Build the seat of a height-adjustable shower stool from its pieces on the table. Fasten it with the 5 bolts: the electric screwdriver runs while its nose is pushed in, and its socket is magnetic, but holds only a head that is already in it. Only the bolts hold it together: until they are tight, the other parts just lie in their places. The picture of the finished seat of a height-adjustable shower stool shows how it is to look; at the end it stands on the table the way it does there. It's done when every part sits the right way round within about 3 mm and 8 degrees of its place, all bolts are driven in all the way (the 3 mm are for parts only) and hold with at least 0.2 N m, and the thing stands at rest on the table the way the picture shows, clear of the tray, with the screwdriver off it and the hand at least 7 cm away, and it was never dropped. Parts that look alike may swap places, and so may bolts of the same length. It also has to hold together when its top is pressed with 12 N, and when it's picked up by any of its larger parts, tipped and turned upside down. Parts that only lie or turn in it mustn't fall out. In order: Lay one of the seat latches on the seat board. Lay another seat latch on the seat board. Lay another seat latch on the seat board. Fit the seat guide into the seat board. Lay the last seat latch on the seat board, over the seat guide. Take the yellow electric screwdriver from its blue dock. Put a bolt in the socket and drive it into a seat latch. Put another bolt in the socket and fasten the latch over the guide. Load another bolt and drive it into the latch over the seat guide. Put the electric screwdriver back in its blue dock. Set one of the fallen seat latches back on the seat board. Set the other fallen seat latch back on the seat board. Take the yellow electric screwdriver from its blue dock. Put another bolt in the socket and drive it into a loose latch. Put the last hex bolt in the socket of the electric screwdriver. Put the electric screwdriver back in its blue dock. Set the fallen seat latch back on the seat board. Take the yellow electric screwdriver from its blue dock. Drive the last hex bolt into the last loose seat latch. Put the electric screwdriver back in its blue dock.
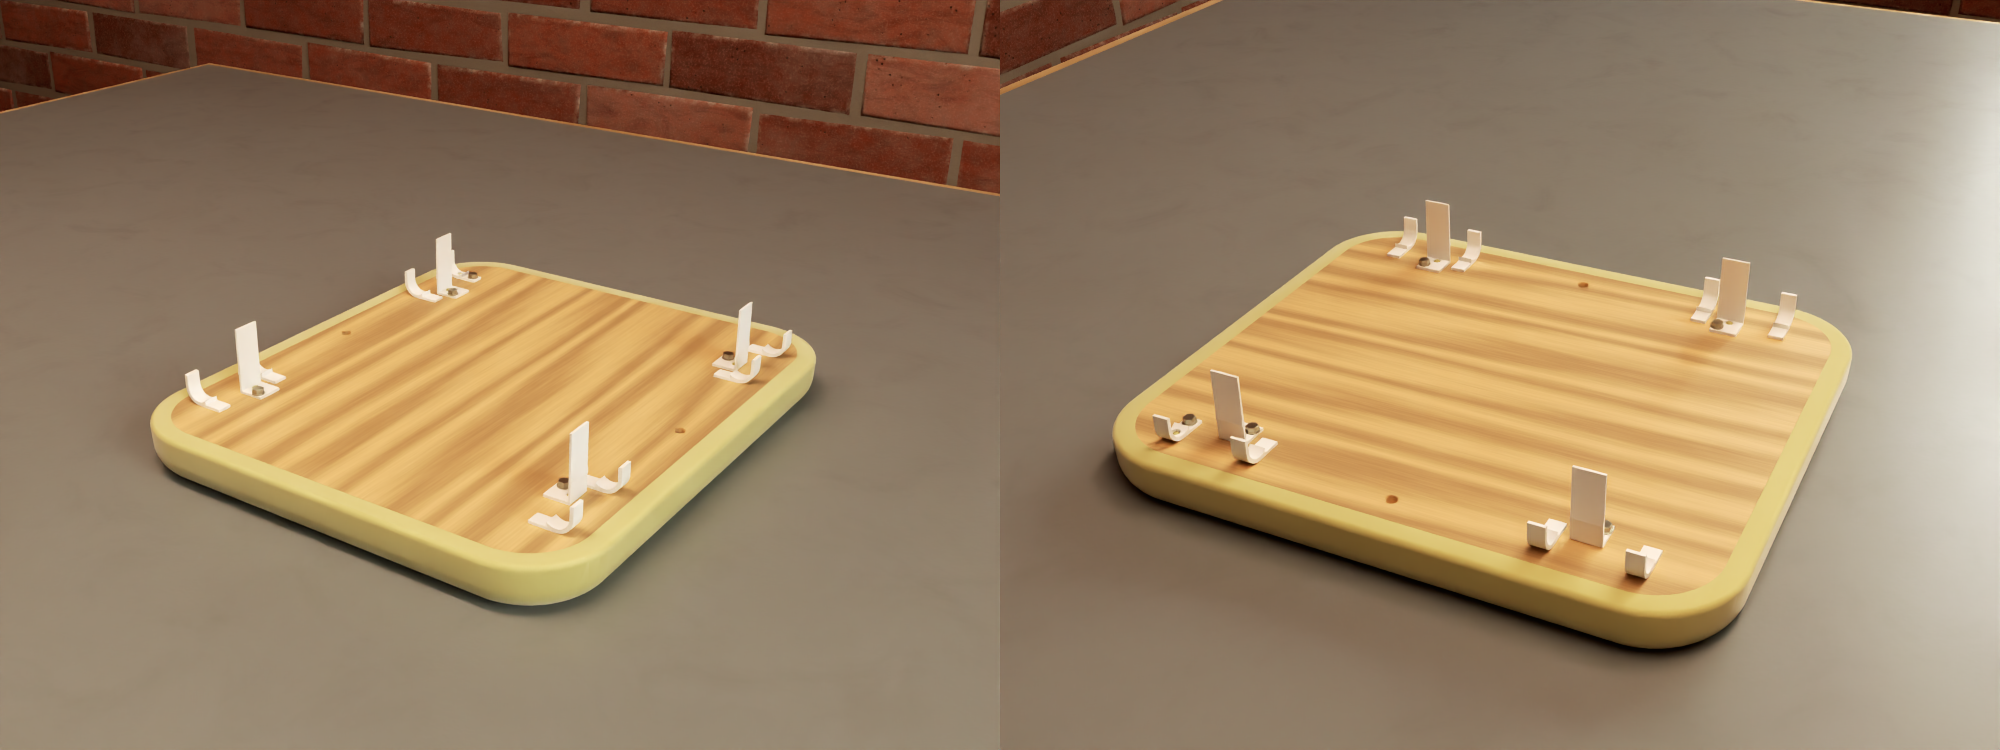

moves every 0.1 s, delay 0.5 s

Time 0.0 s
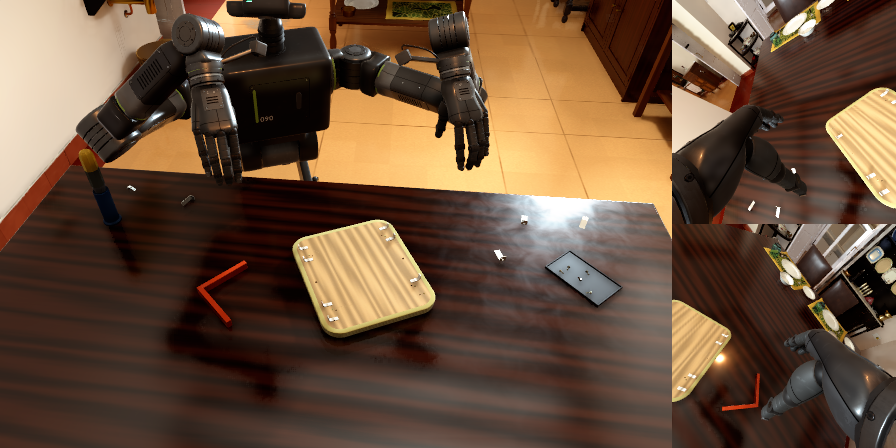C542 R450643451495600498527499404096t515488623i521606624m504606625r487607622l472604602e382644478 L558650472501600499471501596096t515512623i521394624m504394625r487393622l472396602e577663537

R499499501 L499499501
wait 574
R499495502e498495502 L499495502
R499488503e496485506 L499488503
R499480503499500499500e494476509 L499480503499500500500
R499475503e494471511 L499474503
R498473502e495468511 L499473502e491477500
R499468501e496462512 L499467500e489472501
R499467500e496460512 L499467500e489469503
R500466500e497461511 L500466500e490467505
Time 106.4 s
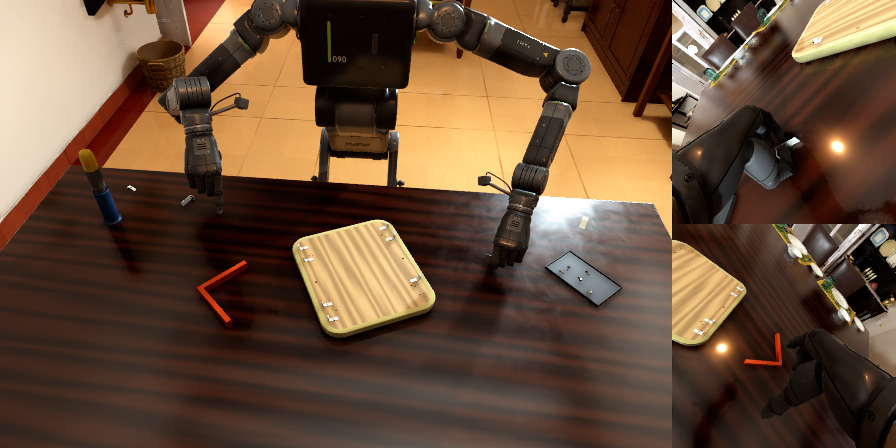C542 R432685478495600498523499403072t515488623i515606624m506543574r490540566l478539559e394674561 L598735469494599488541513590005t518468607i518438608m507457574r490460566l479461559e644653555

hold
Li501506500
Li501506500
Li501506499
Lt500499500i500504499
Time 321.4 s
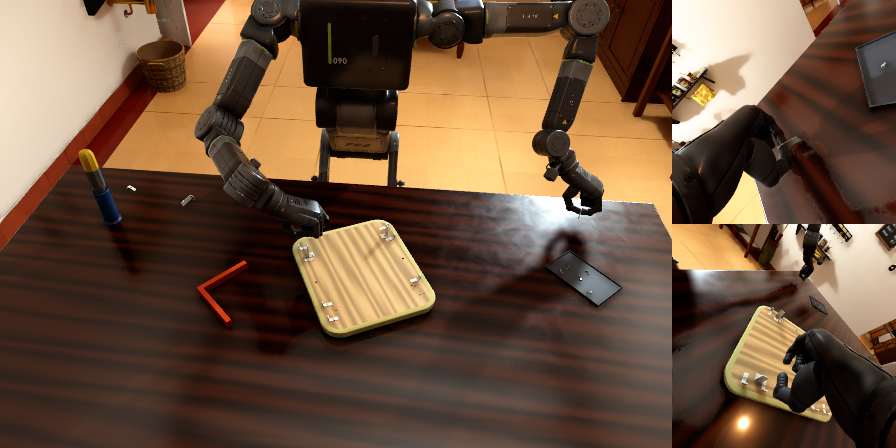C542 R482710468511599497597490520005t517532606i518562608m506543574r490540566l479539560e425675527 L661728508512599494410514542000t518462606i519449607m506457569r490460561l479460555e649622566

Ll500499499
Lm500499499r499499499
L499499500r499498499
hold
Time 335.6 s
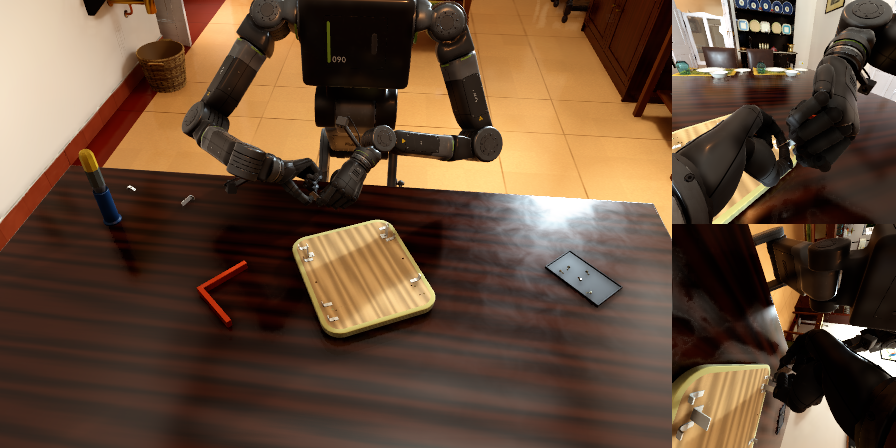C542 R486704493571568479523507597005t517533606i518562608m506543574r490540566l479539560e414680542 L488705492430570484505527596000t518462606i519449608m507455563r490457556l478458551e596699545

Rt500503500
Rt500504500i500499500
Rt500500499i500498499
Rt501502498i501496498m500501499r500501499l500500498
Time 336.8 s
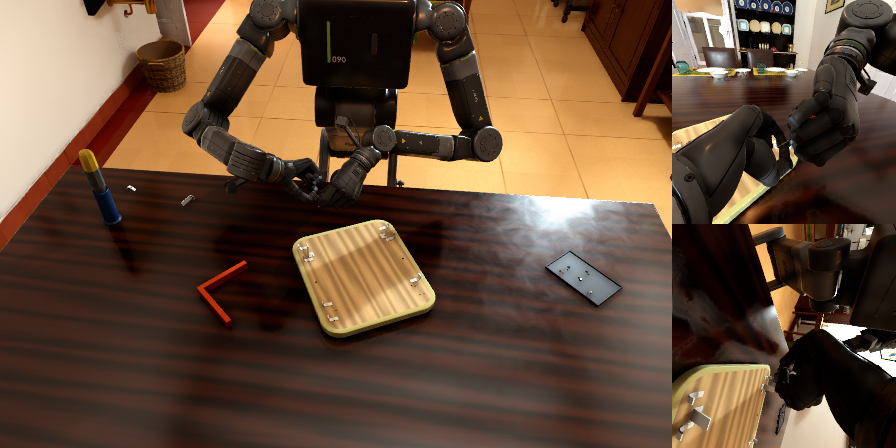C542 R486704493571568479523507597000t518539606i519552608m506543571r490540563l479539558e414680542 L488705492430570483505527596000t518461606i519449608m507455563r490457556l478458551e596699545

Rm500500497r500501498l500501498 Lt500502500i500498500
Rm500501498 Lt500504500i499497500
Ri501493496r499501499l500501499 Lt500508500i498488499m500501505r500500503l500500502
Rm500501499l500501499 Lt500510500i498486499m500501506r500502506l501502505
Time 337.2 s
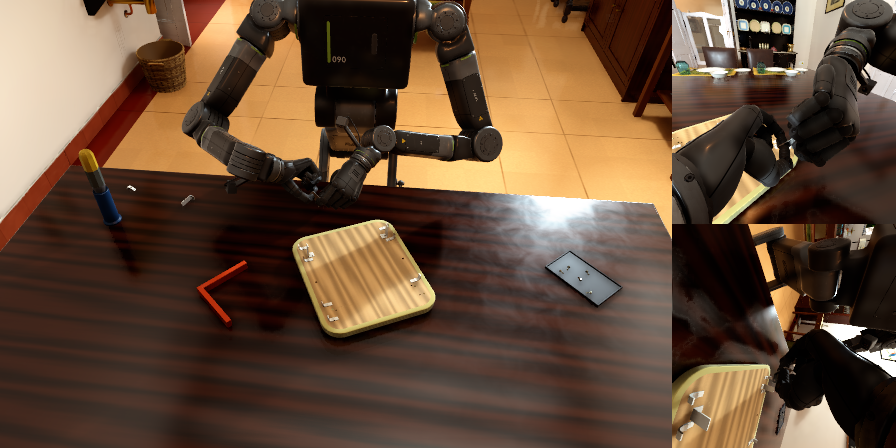C542 R486704493571568479523507597000t518539606i519552608m506543567r490540559l479540554e414680542 L488705492430570484505527596000t518462606i519448609m507455563r490457556l478458551e596699545

Rr500501499 Lt500506500i499490499m500500506r500504505l501503504
Rr500501499 Li499495500m500500506r500502505l500502504
Rr500501499 Li500499500m500500505r500499503l500500503
Li500501500r500499503
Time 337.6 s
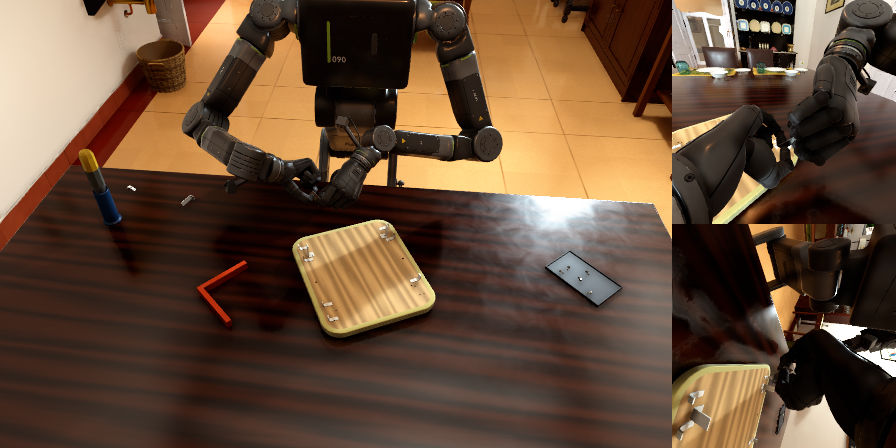C542 R486704493571568479523507597000t518539606i519552608m506544563r490541557l479541552e414680542 L488705492430570484505527596001t518466606i519445608m507455563r490457556l478458551e596699545

Lm500500502r500500502l500500502
hold
Lr500501501
Ll501500501
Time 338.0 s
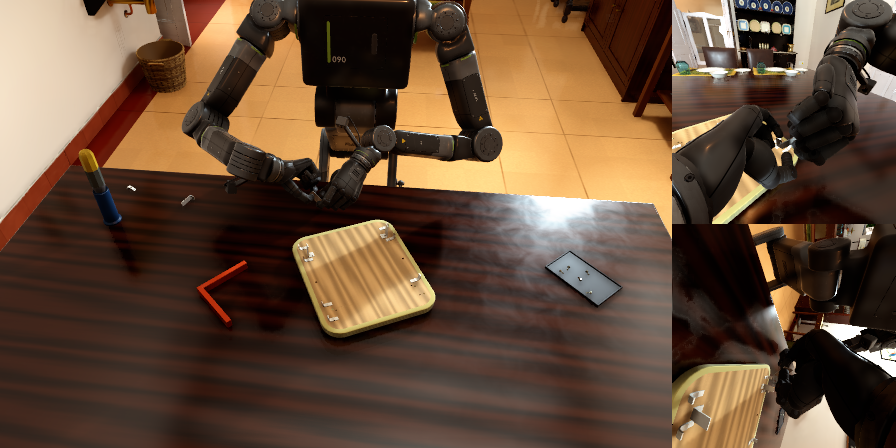C542 R486704493571568479523507597000t518539606i519551608m506545563r490542556l478541551e414680542 L488705492430570484505527596014t518473606i517432607m507456572r490460563l478461557e596699545

hold
Rt500505497
Rt501508495i502491493m500500501 L503497501
Rt502513493i503487491 L510493501
Ri503487490 L514491501
Rm500500499 L514493501
Rt502513492 L510495501e510494498
Ri503486490
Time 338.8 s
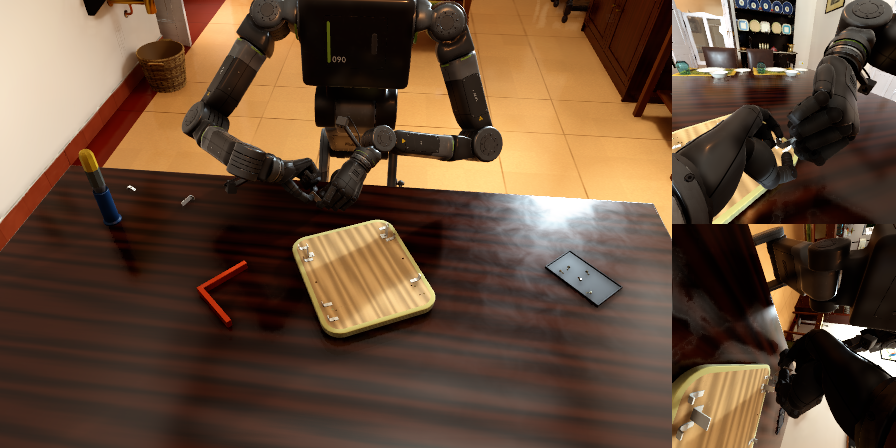C542 R486704493571568479523507597000t518539606i519551608m506545563r490543556l478541551e414680542 L488705492430570484505527596013t518473606i517433607m507456574r490460566l479461560e596699545

hold
hold
hold
hold
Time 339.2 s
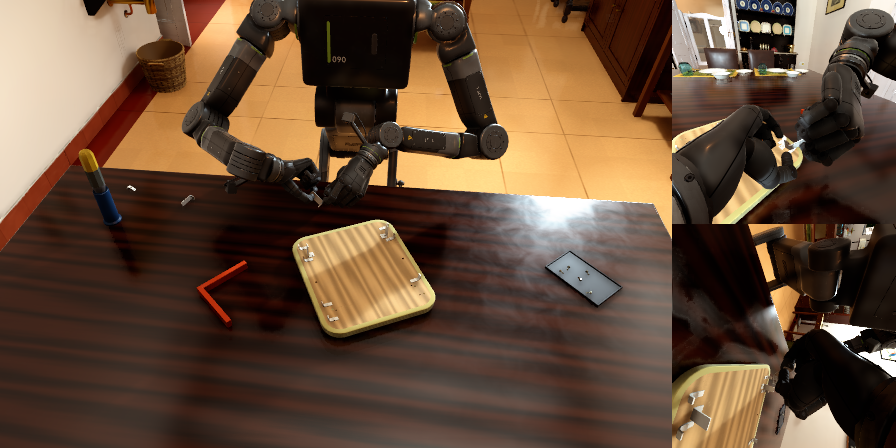C542 R486704493571568479523507597000t518539606i519551608m506545563r490543556l478541551e414680542 L493703492430570483505527596013t518473606i517433607m507456574r490460566l479461560e600697545

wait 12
Rt501513493
hold
hold
Ri503486489
hold
hold
hold
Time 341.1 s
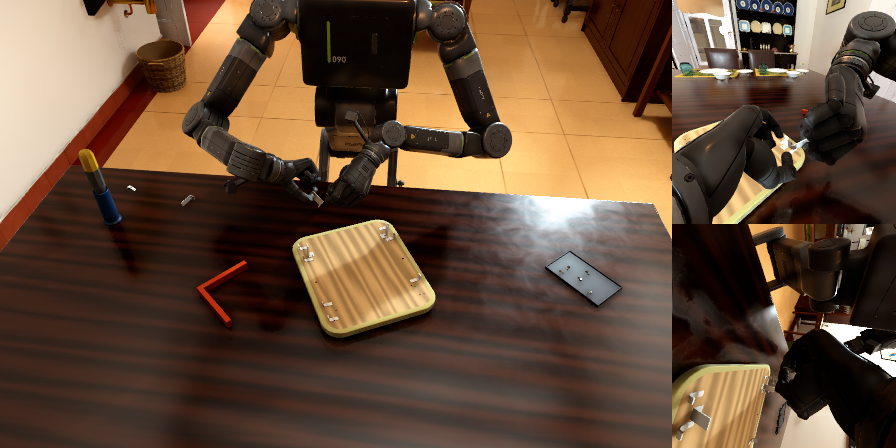C542 R486704493571568479523507597000t517539606i519551608m506545562r490543556l478541551e414680542 L494702492430570484505527596013t518473606i517433607m507456574r490460566l479461560e602696544

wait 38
Ri503486488
hold
hold
hold
Ri503486489
hold
hold
hold
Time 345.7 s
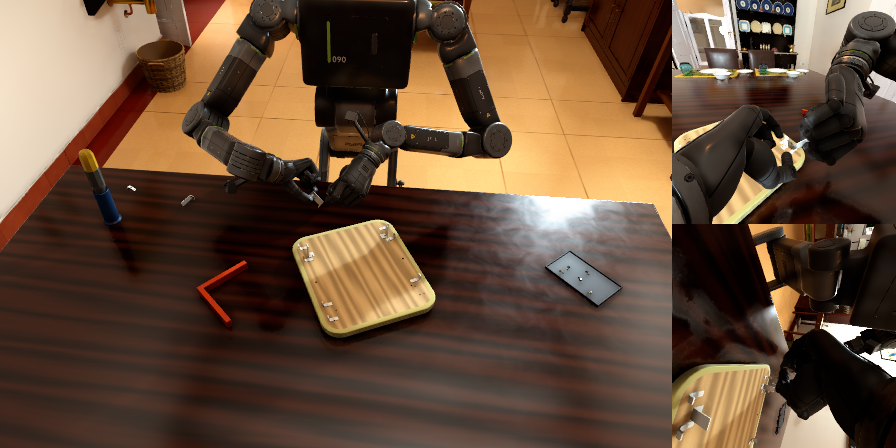C542 R486704493571568479523507597000t517539606i519551608m506545562r490543556l478541551e414680542 L494702492430570484505527596013t518473606i517433607m507456574r490460566l479461560e602696544

hold
hold
hold
hold
hold
Rt503512494
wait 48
Rt504513493
hold
hold
hold
hold
hold
hold
hold
hold
B501504500
B502513500
B504526499
L505499500 B505538499
B507548499
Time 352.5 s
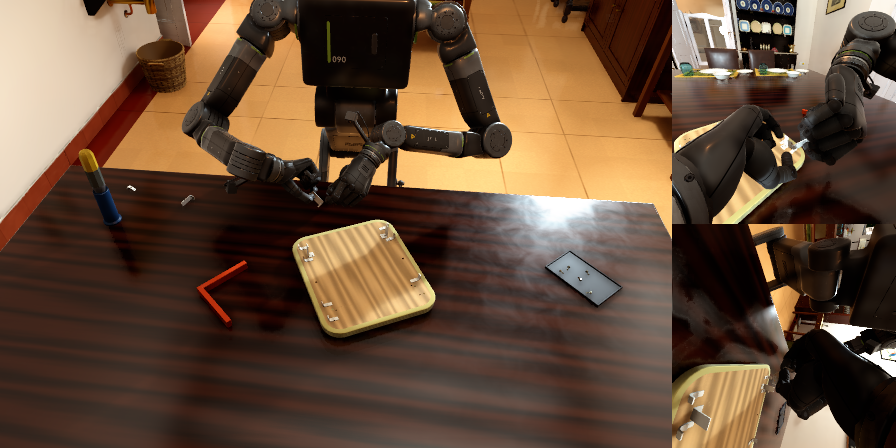C542 R486704493571568479523507597000t517539606i519551608m506545562r490543556l478541551e414680542 L494702492430570484505527596013t518473606i517433607m507456574r490460566l479461560e602696544

B508555499
B509560498
B509562498
B509562498
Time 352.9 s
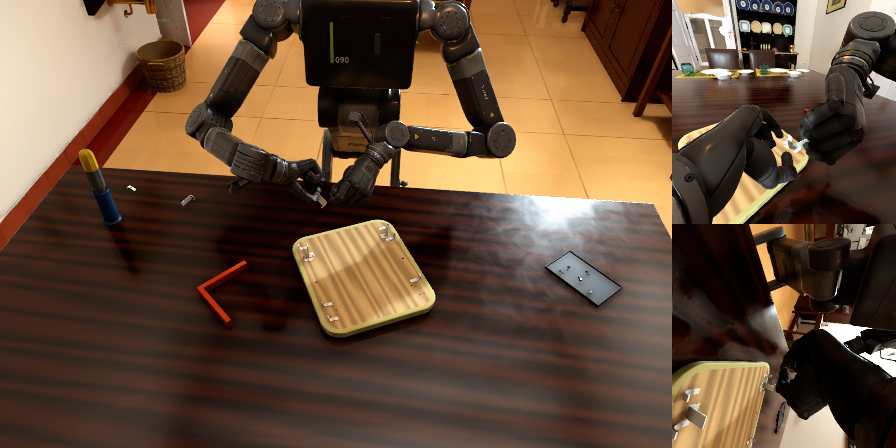C542 R490704492571567478523507597000t517539606i519551608m506545562r490543556l478541551e419680540 L498702491431570483505527596013t518473606i517433607m507456574r490460566l479461560e607696543

B509560499
B508554499
B507547499
B506538499
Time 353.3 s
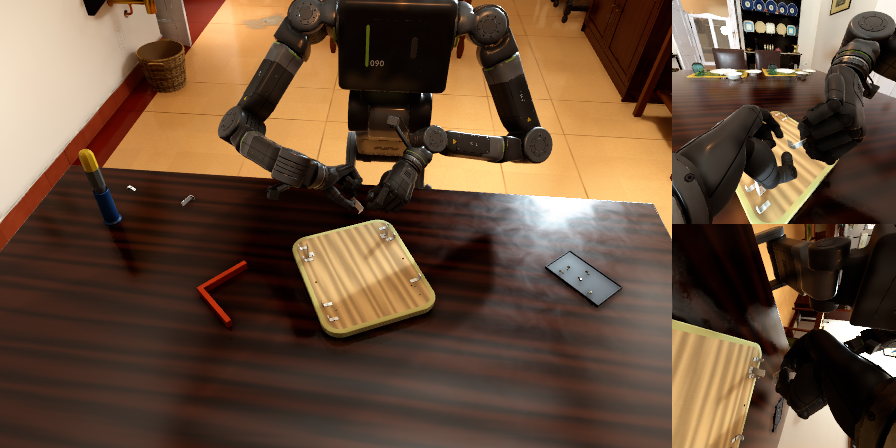C542 R514703486570568478523507597000t517539606i519551608m506545562r490543556l478541551e441680535 L522702486430570484505527596013t518473606i517433607m507456574r490460566l479461560e630696537

B504527499
R497499501 B502515500
hold
hold
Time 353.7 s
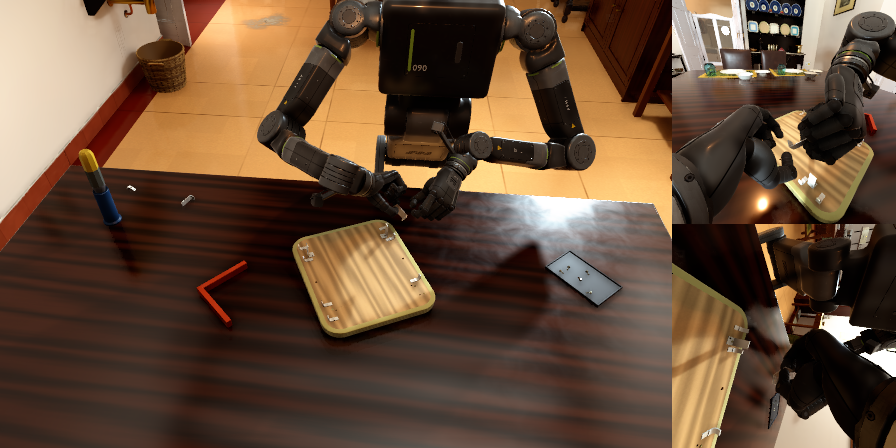C542 R539704480570568478524507597000t517539606i519551608m506545562r490543556l478541551e466680529 L547702479430570484505527596013t518473606i517433607m507456574r490460566l479461560e654696530

hold
hold
hold
hold
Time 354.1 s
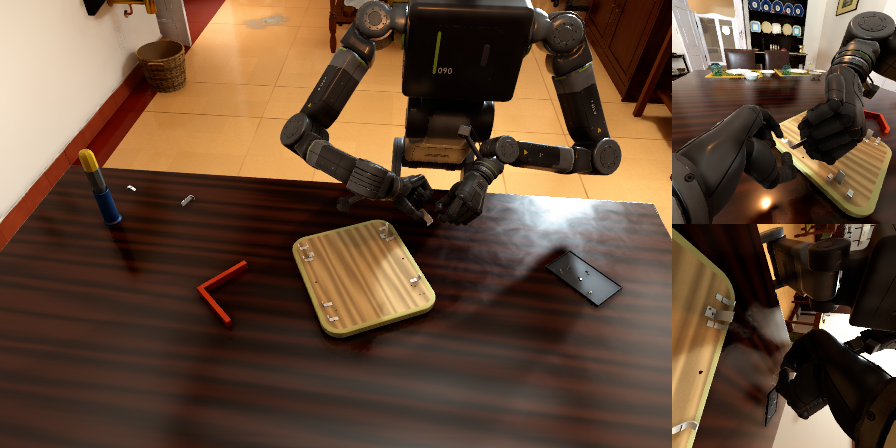C542 R551704476570568478524507597000t517539606i519551608m506545562r490543556l478541551e478680526 L559702476430570484506527596013t518473606i517433607m507456574r490460566l479461560e666696526

hold
hold
hold
hold
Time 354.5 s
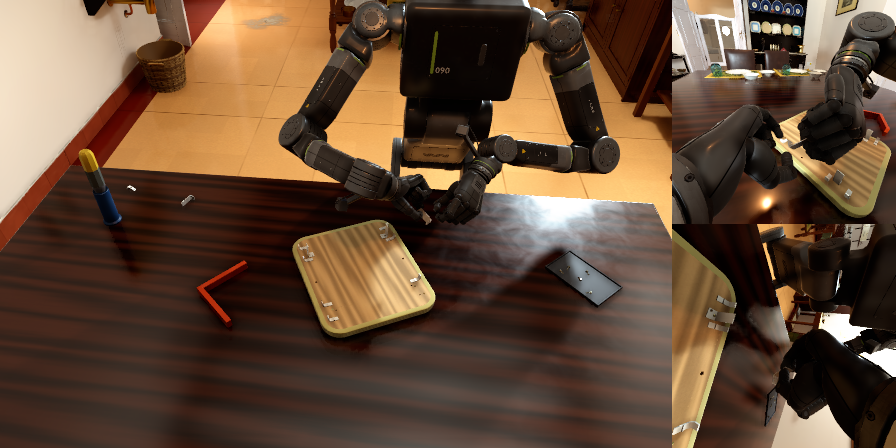C542 R550703477570567478524507597000t517539606i519551608m506545562r490543556l478541551e478680526 L558702476430570484506527596013t518473606i517433607m507456574r490460566l479461560e666696527

hold
hold
hold
hold
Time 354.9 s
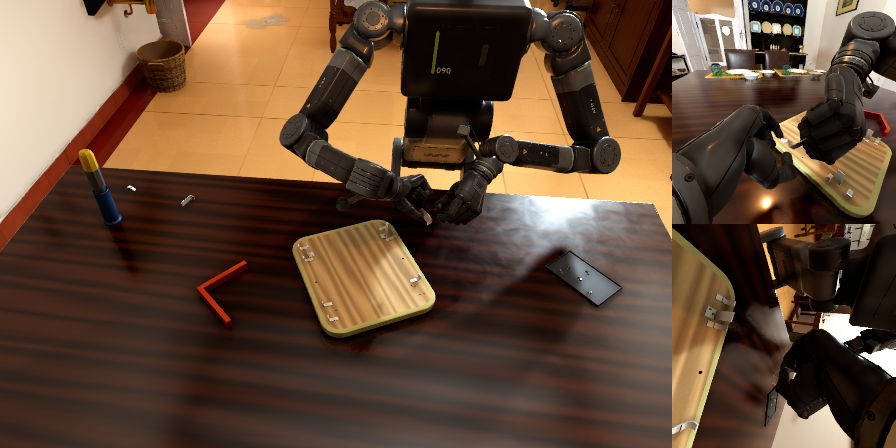C542 R551703477570568478524507597000t517539606i519551608m506545562r490543556l478541551e478680526 L558702476430570484506527596013t518473606i517433607m507456574r490460566l479461560e667696527

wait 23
Rt505513494
hold
hold
Rt504513493
hold
hold
hold
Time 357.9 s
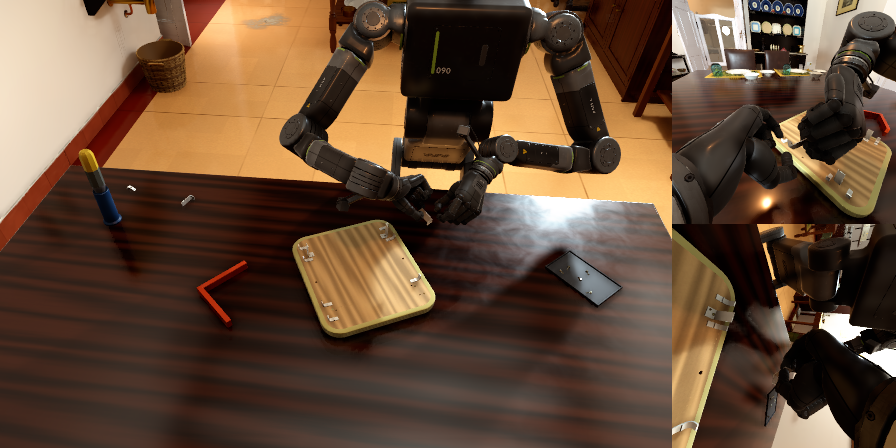C542 R551703477570568478524507597000t518539607i519551608m506545562r490543556l478541551e478680526 L558702476430570484506527596013t518473606i517433607m507456574r490460566l479461560e667696527

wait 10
R499499499502504503500
R497499497504508507500
R495499495506511509500
R495500494507512510500
R494499493507513511500
R494499493507514512500
R495499494507514511500
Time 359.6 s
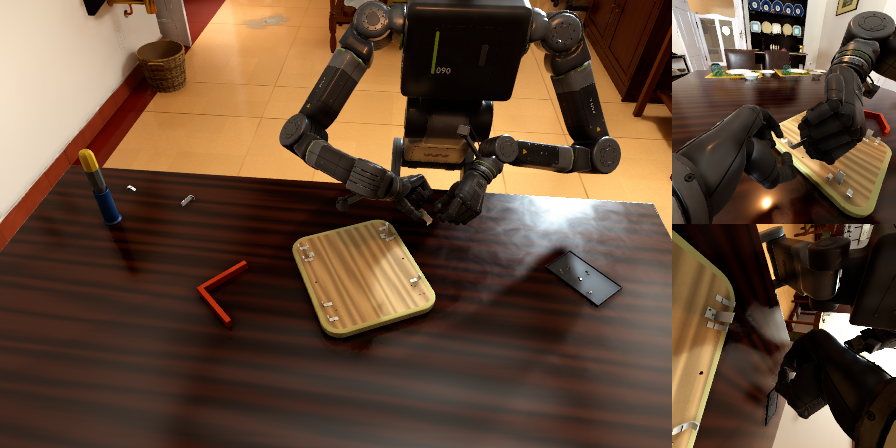C542 R550704476569569477526506596000t518539607i519551608m506545562r490543556l478541551e478680526 L558702476430570484506527596013t518473606i517433607m507456574r490460566l479461560e667696527

R495499495507513511500
R495499494507513511500
R495500493507514511500
R495501493507515510500
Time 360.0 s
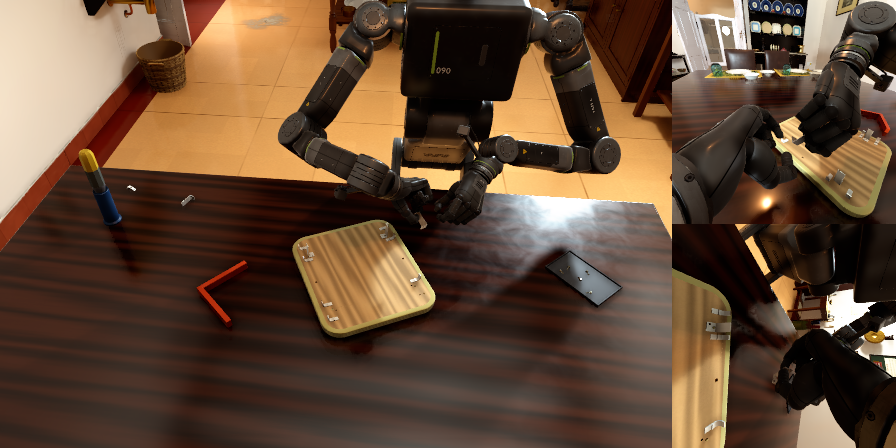C542 R547704474554580474542502591000t518539607i519551608m506545562r490543556l478541551e478678524 L558702476430570484506527596013t518473606i517433607m507456574r490460566l479461560e667696527

R494501494506515510500
R494500493506515510500
R494500493506515510500
R495501493505515509500
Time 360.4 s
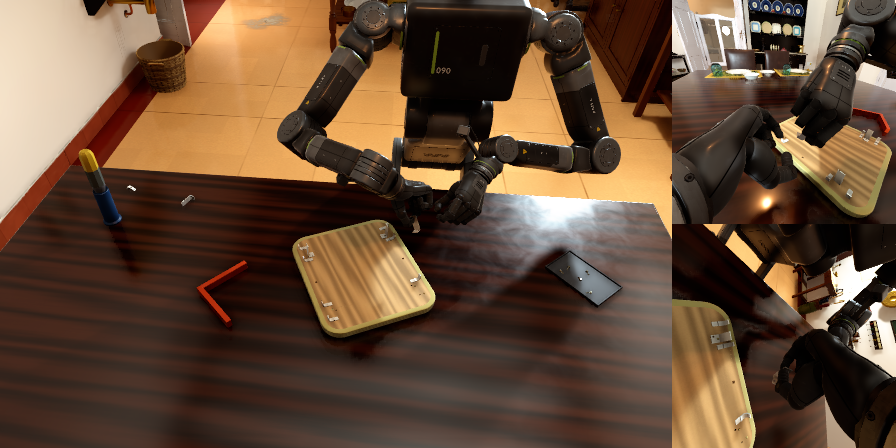C542 R544704471534590474559501581000t518539607i519551608m506545562r490543556l478541551e478675522 L558702476430570484506527596013t518473606i517433607m507456574r490460566l479461560e667696527

R495500493504515509500
R495500493505516509500
R495501493505516509500
R494501493505516509500
